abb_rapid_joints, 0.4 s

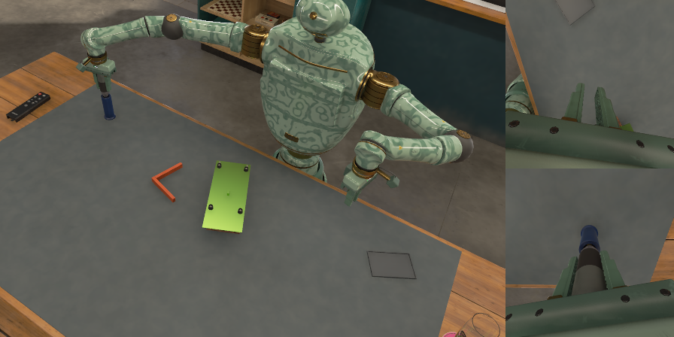R joints 104 75 -114 37 135 -97 -25, 377 -744 915, -2 -1 -100, 25 -97 0, 33. L joints 103 66 -83 114 138 -123 166, 443 323 1022, 0 0 -100, 97 -26 0, 18. Torso joints 290. Base. Camera 1310 405 1930, -63 -30 -71, -51 85 9
T_ROB_R: MoveAbsJ [104.4,75.4,-113.9,36.6,134.6,-96.6,-25.4], vmax, fine, tool0;
T_ROB_R: g_MoveTo 33.0;
T_ROB_L: MoveAbsJ [103.1,66.2,-83.0,113.6,138.2,-122.6,165.5], vmax, fine, tool0;
T_ROB_L: g_MoveTo 18.0;
Set_torso [290.0];
Set_base [0.0,0.0,0.0];

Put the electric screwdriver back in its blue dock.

T_ROB_R: MoveAbsJ [102.8,75.2,-113.7,36.4,135.0,-95.2,-26.2], vmax, fine, tool0;
T_ROB_R: g_MoveTo 23.4;
T_ROB_L: MoveAbsJ [103.0,66.3,-82.9,113.6,138.2,-122.5,165.4], vmax, fine, tool0;
